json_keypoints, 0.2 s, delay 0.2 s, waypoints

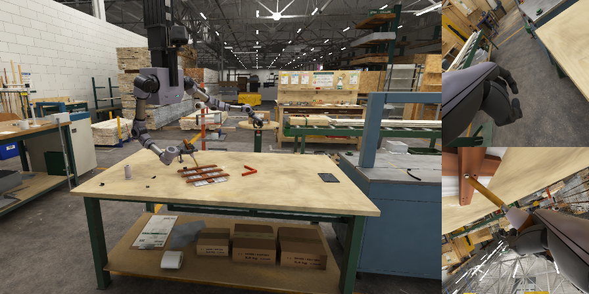R 311 -9 930, 67 68 31, -54 73 -42, 0, tips 35 63 103, 21 37 68, 5 36 68, -11 32 64, -25 30 61. L 457 765 953, 0 0 -100, -83 -56 0, 1, tips 16 -35 108, 22 -59 110, 5 -43 74, -11 -40 66, -27 -38 59. Base. Camera 1321 -1394 1384, -49 83 -26, 86 51 0
{"right": {"points": [231.1, -90.3, 891.7, 316.5, -16.5, 933.7, 305.7, -1.9, 925.3], "thumb": [35.1, 63.2, 102.6], "index": [21.1, 37.2, 68.2], "middle": [5.0, 35.9, 68.3], "ring": [-10.6, 31.6, 64.2], "little": [-25.3, 29.6, 61.2]}, "left": {"points": [456.9, 765.7, 1073.1, 448.0, 759.4, 953.1, 465.7, 771.4, 953.1], "thumb": [15.6, -34.6, 107.9], "index": [21.9, -58.8, 109.9], "middle": [5.0, -43.2, 74.1], "ring": [-11.3, -40.2, 65.6], "little": [-27.1, -38.1, 59.2]}, "base": [0.0, 0.0, 0.000]}

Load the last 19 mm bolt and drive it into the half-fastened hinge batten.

{"right": {"points": [228.2, -91.9, 896.6, 313.7, -18.1, 938.2, 302.9, -3.5, 929.8], "thumb": [34.5, 65.5, 102.2], "index": [20.1, 44.7, 57.4], "middle": [7.0, 45.9, 57.4], "ring": [-9.6, 41.5, 53.3], "little": [-25.3, 38.6, 46.3]}, "left": {"points": [456.5, 766.0, 1073.8, 447.8, 759.6, 953.8, 465.5, 771.7, 953.8], "thumb": [15.7, -35.2, 107.9], "index": [21.7, -58.5, 109.4], "middle": [5.0, -43.3, 72.6], "ring": [-11.5, -40.3, 65.1], "little": [-27.5, -38.2, 58.8]}, "base": [0.3, 0.0, 0.000]}
